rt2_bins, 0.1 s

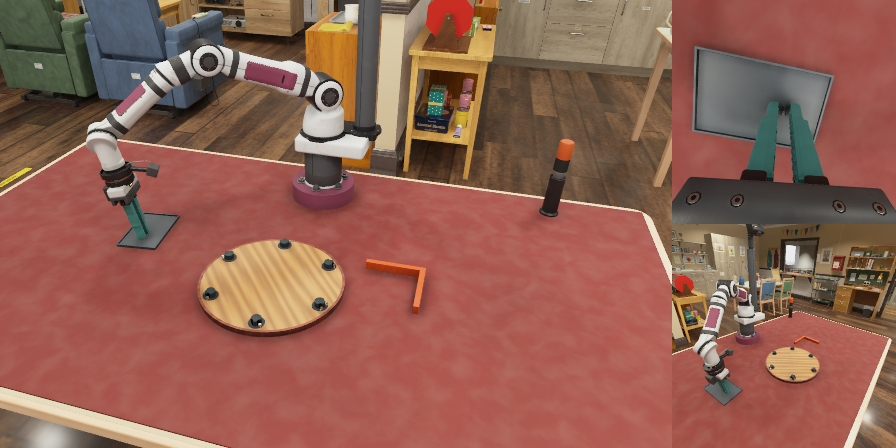R 328 -354 17, -4 17 -98, 97 24 0, 11. Camera 1225 368 724, -81 -22 -54, -27 96 1

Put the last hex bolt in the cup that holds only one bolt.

0 128 128 128 128 128 128 239
